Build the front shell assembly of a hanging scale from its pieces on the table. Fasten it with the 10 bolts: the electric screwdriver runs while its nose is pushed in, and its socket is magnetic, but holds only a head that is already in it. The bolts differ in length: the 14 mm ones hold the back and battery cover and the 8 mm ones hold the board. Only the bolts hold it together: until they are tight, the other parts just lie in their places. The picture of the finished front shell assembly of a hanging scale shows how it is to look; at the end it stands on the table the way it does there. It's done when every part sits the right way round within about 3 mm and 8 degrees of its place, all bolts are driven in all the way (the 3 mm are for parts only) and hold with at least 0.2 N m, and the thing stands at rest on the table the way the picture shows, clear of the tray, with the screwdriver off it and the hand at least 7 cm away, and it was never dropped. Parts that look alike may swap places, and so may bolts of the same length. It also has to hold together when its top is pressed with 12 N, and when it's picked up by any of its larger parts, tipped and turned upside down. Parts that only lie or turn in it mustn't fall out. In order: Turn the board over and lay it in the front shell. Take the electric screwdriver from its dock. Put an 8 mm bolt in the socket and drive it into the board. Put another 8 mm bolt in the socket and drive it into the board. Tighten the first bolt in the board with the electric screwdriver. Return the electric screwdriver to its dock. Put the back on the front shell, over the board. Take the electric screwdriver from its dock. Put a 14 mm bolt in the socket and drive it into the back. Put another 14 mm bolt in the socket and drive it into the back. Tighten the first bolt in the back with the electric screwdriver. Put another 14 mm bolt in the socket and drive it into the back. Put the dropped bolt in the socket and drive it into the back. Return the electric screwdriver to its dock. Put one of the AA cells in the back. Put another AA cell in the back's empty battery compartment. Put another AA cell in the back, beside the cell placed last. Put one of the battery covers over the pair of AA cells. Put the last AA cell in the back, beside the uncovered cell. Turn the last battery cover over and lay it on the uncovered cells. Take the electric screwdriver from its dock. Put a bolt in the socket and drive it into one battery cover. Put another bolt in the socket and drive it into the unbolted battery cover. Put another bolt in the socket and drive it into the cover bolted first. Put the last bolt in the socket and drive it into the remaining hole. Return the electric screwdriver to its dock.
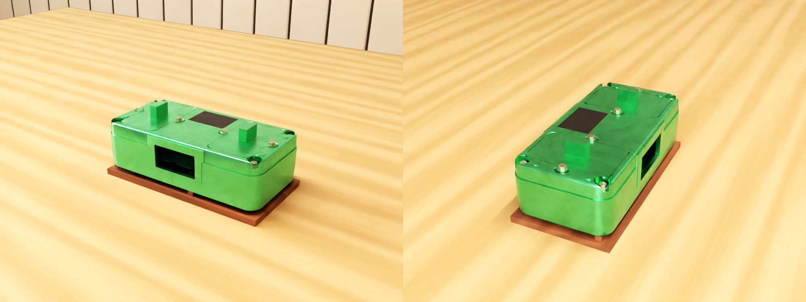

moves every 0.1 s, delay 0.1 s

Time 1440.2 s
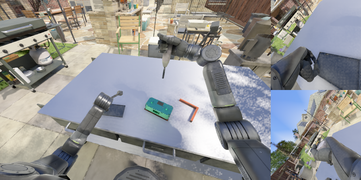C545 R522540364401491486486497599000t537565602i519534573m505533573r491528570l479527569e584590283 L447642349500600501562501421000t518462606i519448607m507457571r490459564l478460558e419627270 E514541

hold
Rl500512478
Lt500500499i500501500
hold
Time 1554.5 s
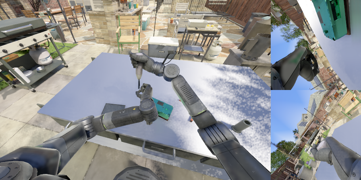C545 R489559364401491486486496599000t537565602i519534573m505533573r491528569l479527569e573598283 L504612360439530573422492438000t517460606i519447608m506457572r490460564l479461557e440612301 E514541

hold
Rr499516485
hold
hold
hold
hold
Rt496508495
Rr498515485
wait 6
Rr497515485
Rt497508495
hold
hold
hold
hold
hold
Rr498515485
hold
hold
hold
hold
hold
Rr499516485
hold
hold
L500499499501499500500t500498500i500502499
L500498501501498500500t501497499i501504498m500500498r500499498l500500499
Rl499511477 L500498503500496501500m500500497r500500497l500500498
Rr498515485 L499498504500495501500m500500497r500500497
L499497503500495501500m500500497r500500497l501499498
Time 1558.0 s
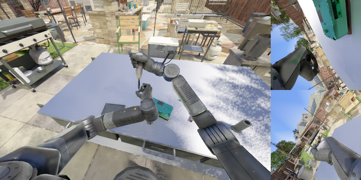C545 R489559364401491486486496599000t537565602i519534573m505533573r492528569l479527568e573597283 L504612360437530572423492436000t518459606i519447608m506457570r490459563l478460556e441612301 E514541

L499497501500497500500m500500497l501499498
L500496500r500499498
Lt500497498m500499498l500499498
L501498499r500499499
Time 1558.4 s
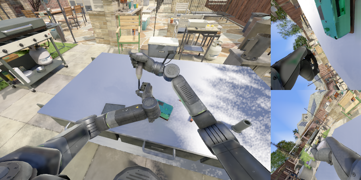C545 R489559364401491486486496599000t537565602i519534573m505533573r492528569l479527568e573597283 L503611361434530569426492433000t518459606i519447608m506456567r490459560l479460554e443612301 E514541

L501498499
Rr497515485
Lr499499499
L499499499
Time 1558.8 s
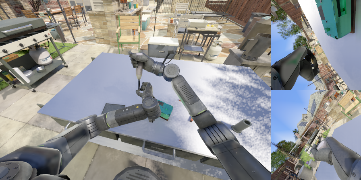C545 R489559364401491486486496599000t537565602i519534573m505533573r491528569l479527568e573597283 L504611362434530569426492433000t518460606i519447608m506456565r490458559l479459553e444612301 E514541

L499499498
L500499498
L501498498
L502498499
